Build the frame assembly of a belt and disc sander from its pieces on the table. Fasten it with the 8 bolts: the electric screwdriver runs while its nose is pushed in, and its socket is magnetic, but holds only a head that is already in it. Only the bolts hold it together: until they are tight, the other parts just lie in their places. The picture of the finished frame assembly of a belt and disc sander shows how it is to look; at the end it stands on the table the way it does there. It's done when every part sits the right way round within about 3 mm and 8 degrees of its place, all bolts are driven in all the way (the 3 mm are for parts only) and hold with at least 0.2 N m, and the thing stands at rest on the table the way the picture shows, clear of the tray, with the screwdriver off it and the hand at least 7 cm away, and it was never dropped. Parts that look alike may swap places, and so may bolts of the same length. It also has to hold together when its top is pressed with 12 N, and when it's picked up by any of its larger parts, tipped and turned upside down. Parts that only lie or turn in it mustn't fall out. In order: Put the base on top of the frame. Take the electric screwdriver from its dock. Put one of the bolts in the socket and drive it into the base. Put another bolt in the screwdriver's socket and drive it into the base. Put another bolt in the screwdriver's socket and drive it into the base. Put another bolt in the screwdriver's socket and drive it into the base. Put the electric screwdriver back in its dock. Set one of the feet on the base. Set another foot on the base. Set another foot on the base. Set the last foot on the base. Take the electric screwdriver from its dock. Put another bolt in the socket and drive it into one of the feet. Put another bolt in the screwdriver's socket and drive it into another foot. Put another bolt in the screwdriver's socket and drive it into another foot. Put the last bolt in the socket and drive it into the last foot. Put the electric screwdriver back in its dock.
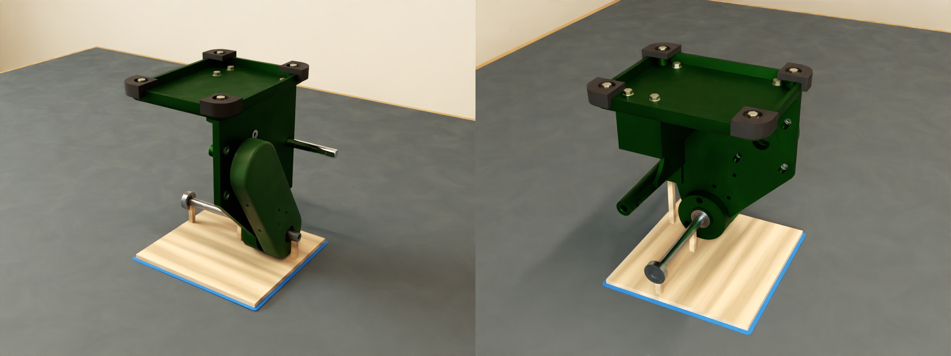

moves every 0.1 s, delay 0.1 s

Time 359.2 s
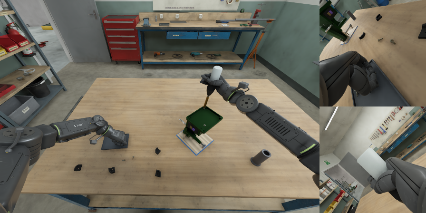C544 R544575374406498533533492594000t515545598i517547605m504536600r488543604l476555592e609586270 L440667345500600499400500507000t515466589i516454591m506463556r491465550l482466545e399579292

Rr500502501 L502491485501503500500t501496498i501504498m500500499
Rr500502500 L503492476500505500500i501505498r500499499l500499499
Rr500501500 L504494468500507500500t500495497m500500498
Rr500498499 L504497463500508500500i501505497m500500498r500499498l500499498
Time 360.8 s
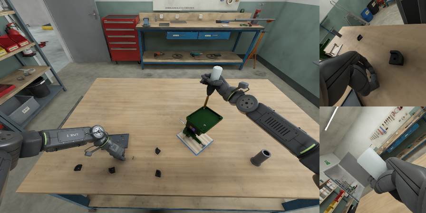C544 R544575374406498533533492594000t515545598i517547605m504536600r489543603l476555592e609586271 L442668325500600500405500530000t515469590i516455590m506463553r492464548l482465543e391576287

L500501499t500502500i500493502
L500499499t500503500i499490502m500501504r500500501l500500501
L500496499t500504501i499490503m500500505r500502505l500502505
L501490502i498491503m500500505
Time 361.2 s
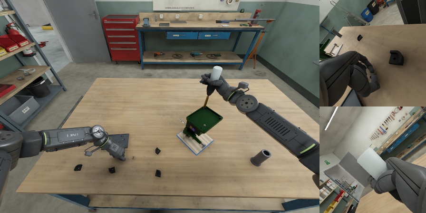C544 R544575374406498533533492594000t515545598i517547605m504536600r489544604l476555592e609586271 L442668325500600500405500531003t515472590i516449590m506463555r492464548l482465544e391576287

L502485504i498495502m499500505r500501503l500501502
L502482506t499500500i499502499r500500502l500500501
L502484506i500505499m500500503r500500502l501500501
L501489505
